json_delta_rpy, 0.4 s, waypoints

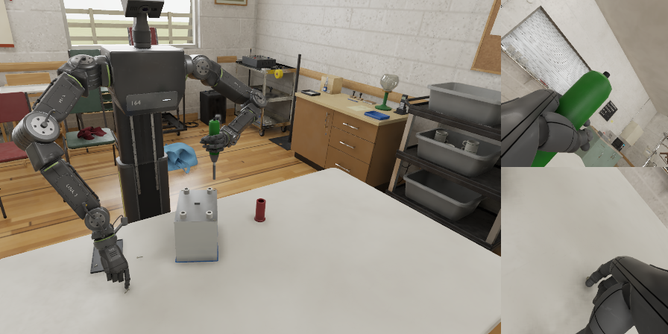R 506 -261 20, -17 -4 -98, 96 21 -17, 48, tips 13 -2 104, 12 80 104, 6 37 63, -8 34 55, -18 33 50. L 392 79 377, 12 -99 11, -96 -14 -24, 0, tips 14 -45 102, 17 -64 105, 4 -38 104, -10 -50 102, -24 -50 91. Base. Camera 1340 -369 791, -74 51 -44, 54 84 5

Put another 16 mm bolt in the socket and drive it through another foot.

{"right": {"position": {"x": 4.6, "y": 3.2, "z": 13.9}, "rotation": {"roll": 0.0, "pitch": -0.1, "yaw": 0.0}, "thumb": {"thumb_x": 0.1, "thumb_y": 0.5, "thumb_z": -0.5}, "index": {"index_x": 0.4, "index_y": -0.6, "index_z": 0.9}, "middle": {"middle_x": 0.0, "middle_y": 0.0, "middle_z": 0.1}, "ring": {"ring_x": 0.0, "ring_y": 0.0, "ring_z": 0.1}, "little": {"little_x": 0.1, "little_y": 0.0, "little_z": 0.1}}, "left": {"position": {"x": 0.3, "y": 0.0, "z": 0.3}, "rotation": {"roll": 0.3, "pitch": -0.1, "yaw": 0.0}, "thumb": {"thumb_x": -0.8, "thumb_y": -25.3, "thumb_z": -14.6}, "index": {"index_x": 0.2, "index_y": 7.2, "index_z": -0.3}, "middle": {"middle_x": 0.8, "middle_y": 10.2, "middle_z": -5.2}, "ring": {"ring_x": 0.0, "ring_y": 0.1, "ring_z": 0.0}, "little": {"little_x": 0.8, "little_y": 0.8, "little_z": -0.3}}, "base": {"forward": 0.0, "left": -0.1, "turn_left": 0.0}}
